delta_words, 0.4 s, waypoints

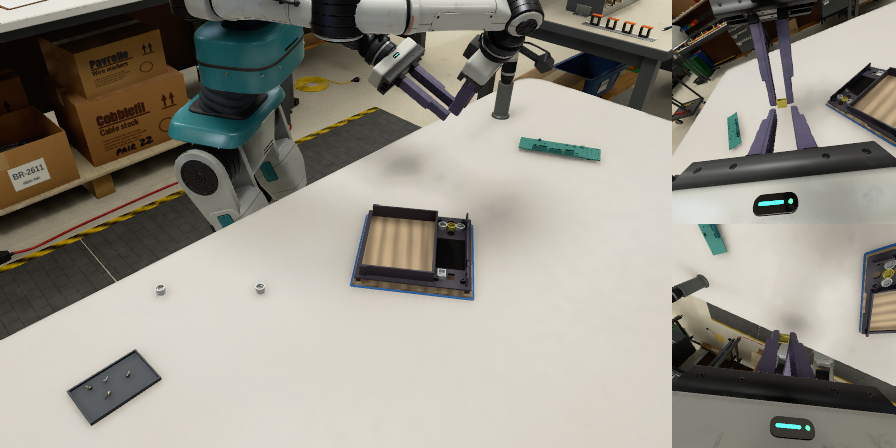R 245 519 1074, -21 86 47, -62 26 -75, 18. L 226 538 1096, 74 47 -48, -63 25 -74, 27. Base. Camera 718, -1 61 79, 100 1 0

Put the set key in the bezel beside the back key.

R left 3 down 5 near 55 tipnear 4 ccw 4 tipright 3 close 9 L left 27 up 18 away 18 tipaway 0
